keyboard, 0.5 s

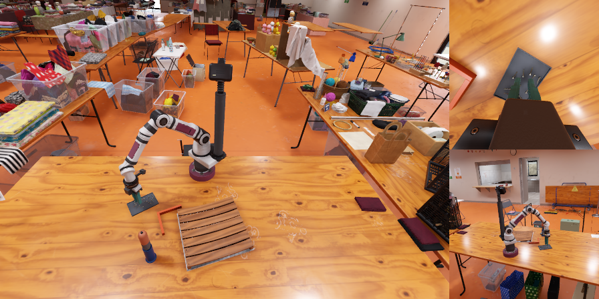R -424 935 705, -1 100 3, -87 -2 49, 16. Camera 979, 3 62 78, 100 -5 0

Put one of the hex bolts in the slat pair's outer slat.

> d2 f7 w1 k1 e3
